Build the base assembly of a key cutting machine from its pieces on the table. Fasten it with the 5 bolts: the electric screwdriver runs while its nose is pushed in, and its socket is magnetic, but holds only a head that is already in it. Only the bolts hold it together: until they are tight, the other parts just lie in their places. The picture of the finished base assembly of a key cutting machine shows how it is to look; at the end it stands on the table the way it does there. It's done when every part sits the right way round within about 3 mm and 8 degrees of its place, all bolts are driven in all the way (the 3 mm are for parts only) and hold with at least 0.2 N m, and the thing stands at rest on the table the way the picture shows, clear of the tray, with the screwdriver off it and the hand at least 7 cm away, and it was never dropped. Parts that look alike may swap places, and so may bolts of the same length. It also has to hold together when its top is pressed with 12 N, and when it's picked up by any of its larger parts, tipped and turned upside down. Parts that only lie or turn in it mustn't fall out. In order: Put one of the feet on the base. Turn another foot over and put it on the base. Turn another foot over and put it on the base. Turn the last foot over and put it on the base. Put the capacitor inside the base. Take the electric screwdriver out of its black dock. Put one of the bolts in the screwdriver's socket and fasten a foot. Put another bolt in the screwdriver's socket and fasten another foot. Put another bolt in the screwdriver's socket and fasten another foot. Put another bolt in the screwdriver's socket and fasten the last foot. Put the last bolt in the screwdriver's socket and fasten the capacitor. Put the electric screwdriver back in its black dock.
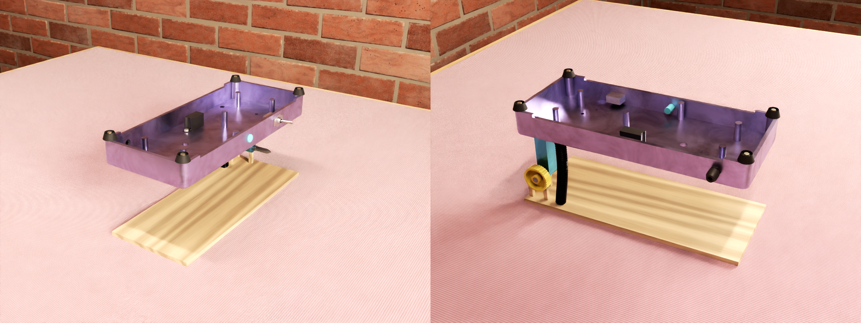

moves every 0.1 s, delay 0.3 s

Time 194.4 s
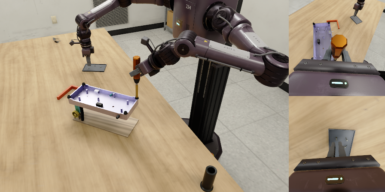C537 R410686585500600500490500600010e472585610 L490626460438564546560501580029e604591406

R502508500 L503486500
R501505500500500501505 L502492500
hold
R501499500500500500500
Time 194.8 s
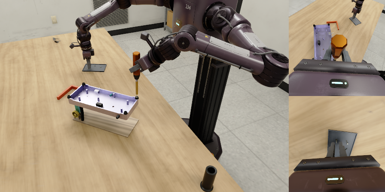C537 R410691585500600500484500599011e472587609 L490621460439564546560500580029e603590406

hold
L502498500
R502499501
hold
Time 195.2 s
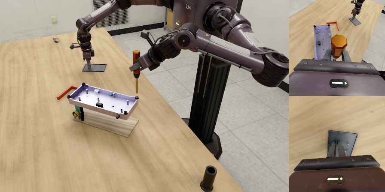C537 R409692585500600500484500599008e472588608 L490620460439564546560500580029e602590406

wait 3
R501500500
R501501500
R502502500
R502503500
